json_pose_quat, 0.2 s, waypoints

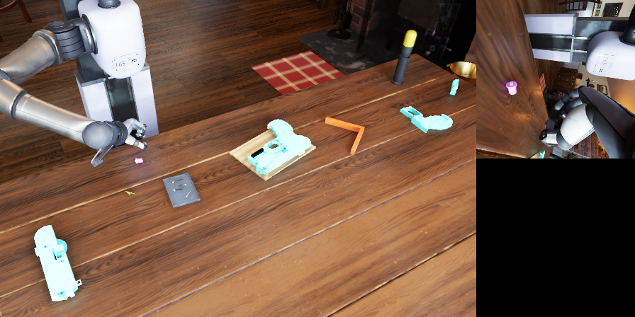R 379 -52 88, 13 69 -71, -96 27 8, 13, tips 14 21 91, 14 58 91, 5 36 62, -9 34 55. Base. Camera 1345 -313 884, -64 38 -67, 50 86 1
{"arm": {"position": [0.379, -0.052, 0.088], "rotation": [0.277, -0.546, 0.747, 0.257], "gripper": 0.013, "thumb": [0.014, 0.021, 0.091], "index": [0.014, 0.058, 0.091], "middle": [0.005, 0.036, 0.062], "ring": [-0.009, 0.034, 0.055]}, "base": [0.000, 0.000, 0.000]}

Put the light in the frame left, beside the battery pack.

{"arm": {"gripper": 0.014, "index": [0.014, 0.058, 0.092]}, "base": [-0.003, -0.026, 0.002]}
